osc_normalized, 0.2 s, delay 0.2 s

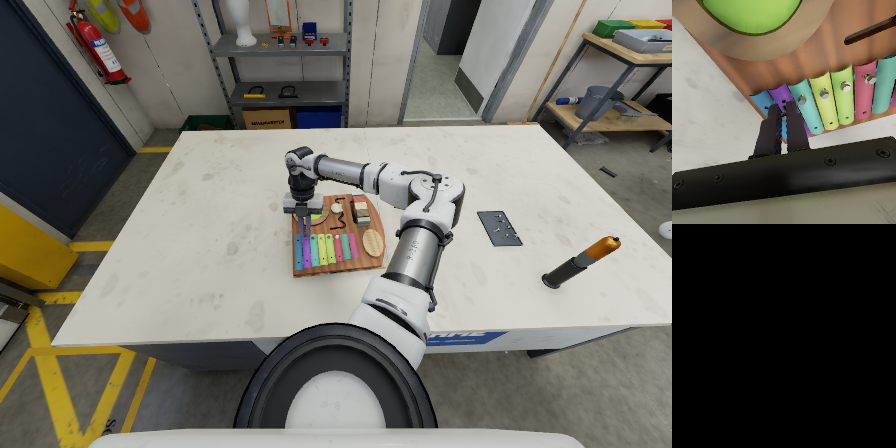R 709 95 62, -31 1 -95, -5 -100 1, 8. Base. Head 0 52. Camera 245 0 687, 62 0 -79, 0 -100 0

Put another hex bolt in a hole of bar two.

[0.005, -0.003, -0.021, 0.000, 0.000, 0.000, 0.86, 0.000, 0.000, 0.000, 0.000, 0.000]
